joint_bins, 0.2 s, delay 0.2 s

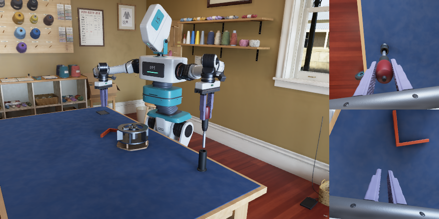R joints 70 54 -64 120 -95 104 -37, 390 -230 168, 0 1 -100, 98 18 0, 17. L joints 114 65 -104 47 92 -102 64, 460 624 275, -1 0 -100, 99 -12 -1, 36. Torso joints 349. Base. Camera 1505 1232 622, -75 -61 -26, -64 77 3

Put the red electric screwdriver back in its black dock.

128 128 128 128 128 128 128 33 125 129 128 130 129 131 129 0 128 128 128 128
